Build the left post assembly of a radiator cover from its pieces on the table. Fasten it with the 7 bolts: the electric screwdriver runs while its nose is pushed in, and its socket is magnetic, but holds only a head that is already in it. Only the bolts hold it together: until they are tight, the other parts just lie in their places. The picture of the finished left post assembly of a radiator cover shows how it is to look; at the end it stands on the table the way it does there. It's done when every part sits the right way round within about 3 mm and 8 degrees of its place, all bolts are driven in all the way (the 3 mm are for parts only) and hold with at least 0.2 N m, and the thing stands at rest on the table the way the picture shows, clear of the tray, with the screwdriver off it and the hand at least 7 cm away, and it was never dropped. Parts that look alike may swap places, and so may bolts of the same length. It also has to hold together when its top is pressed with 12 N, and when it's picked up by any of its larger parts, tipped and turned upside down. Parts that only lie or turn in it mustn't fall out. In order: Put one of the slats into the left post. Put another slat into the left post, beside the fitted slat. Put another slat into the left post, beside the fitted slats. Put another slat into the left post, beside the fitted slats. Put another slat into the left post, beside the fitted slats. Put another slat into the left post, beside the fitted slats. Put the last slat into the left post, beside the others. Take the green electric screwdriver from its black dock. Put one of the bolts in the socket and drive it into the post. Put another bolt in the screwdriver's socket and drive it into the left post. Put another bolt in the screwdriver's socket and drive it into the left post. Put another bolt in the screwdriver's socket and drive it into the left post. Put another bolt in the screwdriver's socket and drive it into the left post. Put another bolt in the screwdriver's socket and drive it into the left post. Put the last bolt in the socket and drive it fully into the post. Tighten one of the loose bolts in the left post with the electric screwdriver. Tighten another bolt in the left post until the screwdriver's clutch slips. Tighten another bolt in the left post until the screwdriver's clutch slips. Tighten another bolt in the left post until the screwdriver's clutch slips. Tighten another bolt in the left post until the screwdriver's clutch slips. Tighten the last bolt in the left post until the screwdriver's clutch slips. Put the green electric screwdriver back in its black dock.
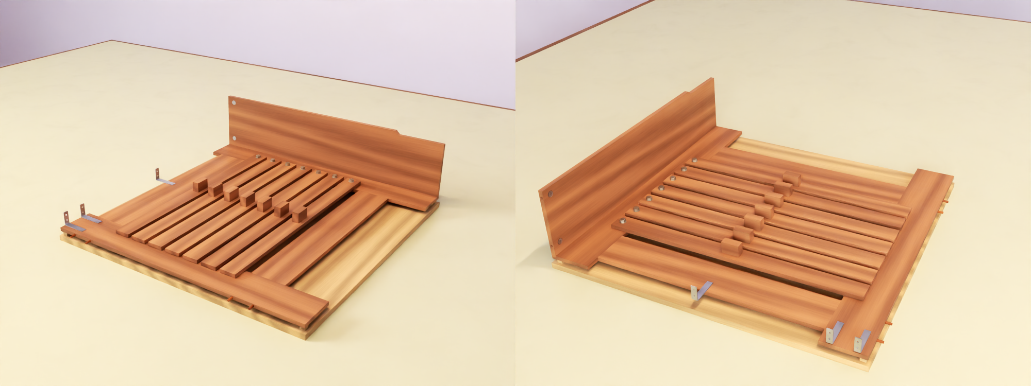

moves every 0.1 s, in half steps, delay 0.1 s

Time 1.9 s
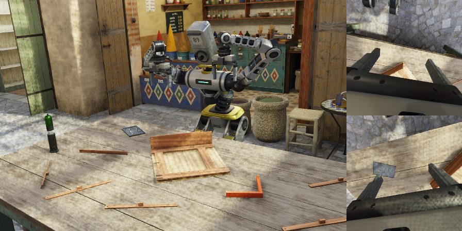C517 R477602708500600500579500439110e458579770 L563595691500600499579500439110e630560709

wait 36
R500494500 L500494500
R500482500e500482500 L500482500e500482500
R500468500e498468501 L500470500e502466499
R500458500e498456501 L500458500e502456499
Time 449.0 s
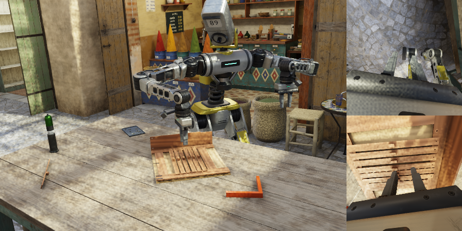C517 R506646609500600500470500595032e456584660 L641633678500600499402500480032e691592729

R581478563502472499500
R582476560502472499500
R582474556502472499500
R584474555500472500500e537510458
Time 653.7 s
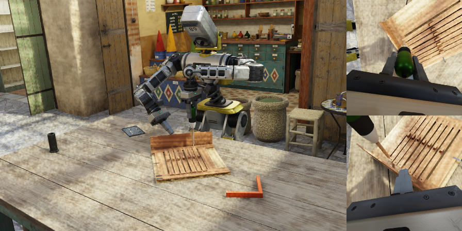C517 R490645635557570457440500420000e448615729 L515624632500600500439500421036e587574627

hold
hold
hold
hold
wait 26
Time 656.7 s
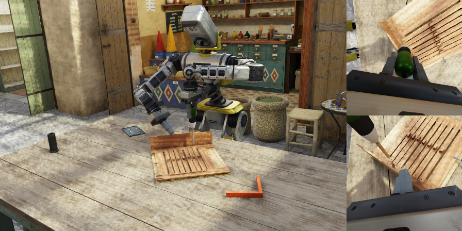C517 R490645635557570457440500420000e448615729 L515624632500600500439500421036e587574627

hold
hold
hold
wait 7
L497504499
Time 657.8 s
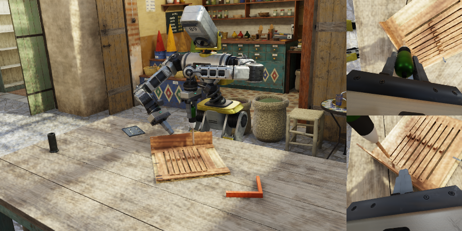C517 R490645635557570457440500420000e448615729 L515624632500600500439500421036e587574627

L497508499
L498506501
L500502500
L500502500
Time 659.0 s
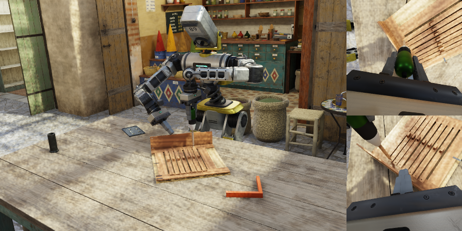C517 R490645635557570457440500420000e448615729 L515627633500600500439500421036e586575627

L496500500
L496500500
L498498497
hold
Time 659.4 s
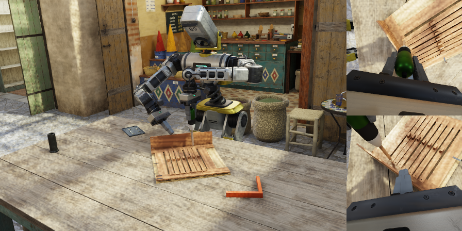C517 R490645635557570457440500420000e448615729 L514627632500600500439500421036e586575627

L502498499
L504498500
hold
L501498502
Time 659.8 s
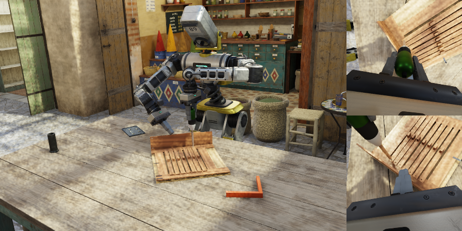C517 R490645635557570457440500420000e448615729 L515627632500600500439500421036e586576627

L500500504
L499500503
L497500499
L497500499500500500500
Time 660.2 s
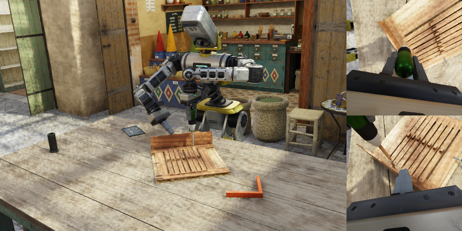C517 R490645635557570457440500420000e448615729 L514627633500600499439500421036e586576627

L498502501
hold
hold
hold
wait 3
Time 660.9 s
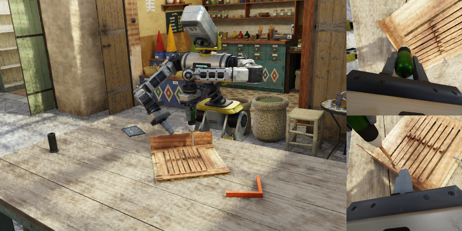C517 R490645635557570457440500420000e448615729 L514627633500600499439500421036e586576627

hold
hold
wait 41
L503500501
L504502500
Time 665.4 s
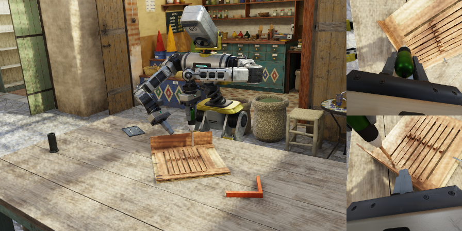C517 R490645635557570457440500420000e448615729 L514627633500600499439500421036e586576627

L504502500
L503506501
L504506500
L507506500
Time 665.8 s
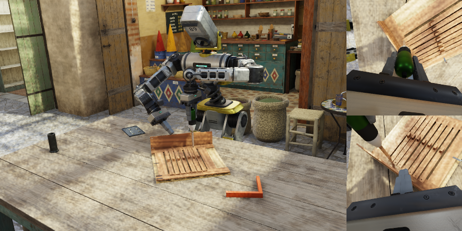C517 R490645635557570457440500420000e448615729 L515627633499600499439499421036e587576627

L510504501
L507500500
hold
hold
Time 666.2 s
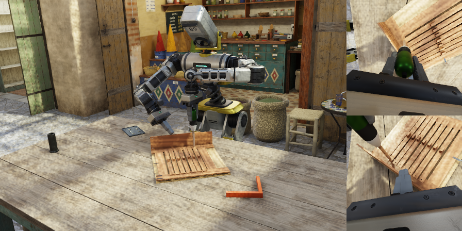C517 R490645635557570457440500420000e448615729 L516628633499600499439499421036e588576627

L499502498
L494502499
hold
L499502498
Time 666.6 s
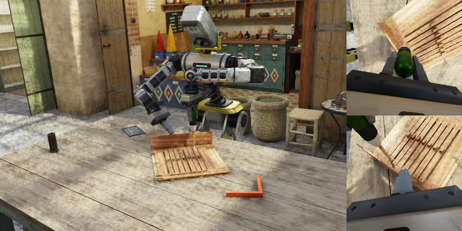C517 R490645635557570457440500420000e448615729 L516628633500600500439500421036e588576627

hold
hold
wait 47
L500506500
L500508500
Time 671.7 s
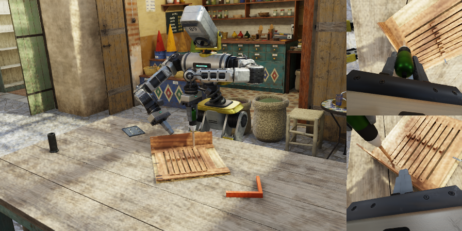C517 R490645635557570457440500420000e448615729 L516628632500600500439500421036e587576627

L500508500
L500510500
L497510499
L499510498
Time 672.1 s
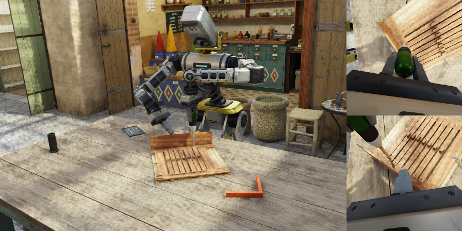C517 R490645635557570457440500420000e448615729 L515629633500600499439499421036e587577627

L500510500
L502510499
L502510499
L500510500
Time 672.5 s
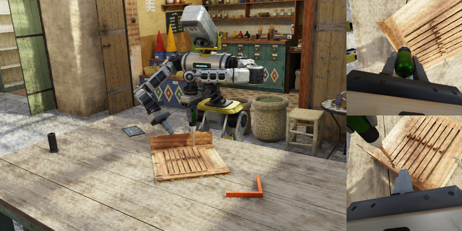C517 R490645635557570457440500420000e448615729 L515629633500600499439500421036e587577627

L500510500
hold
hold
hold
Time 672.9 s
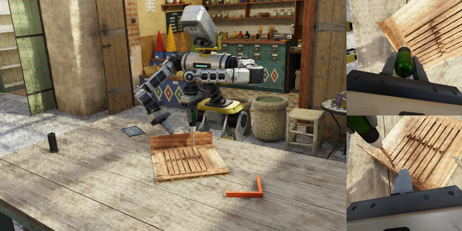C517 R490645635557570457440500420000e448615729 L515629633500600499439499421036e587577627

hold
hold
hold
hold
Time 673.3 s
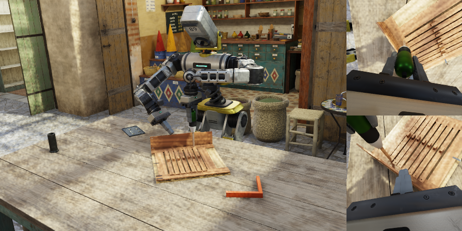C517 R490645635557570457440500420000e448615729 L515629633500600499439500421036e587577627

hold
hold
hold
L500506500
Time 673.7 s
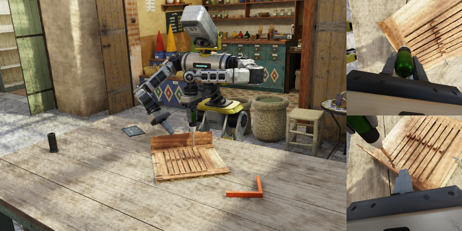C517 R490645635557570457440500420000e448615729 L515629633500600499439500421036e587577627

L500502500
L500498500
hold
L502500499
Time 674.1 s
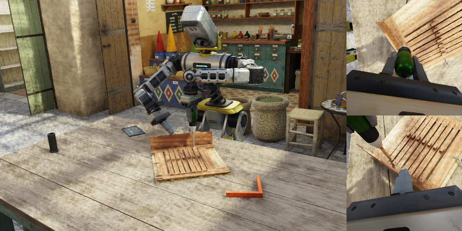C517 R490645635557570457440500420000e448615729 L515629633500600499439500420036e587577627

hold
hold
L500502500
hold
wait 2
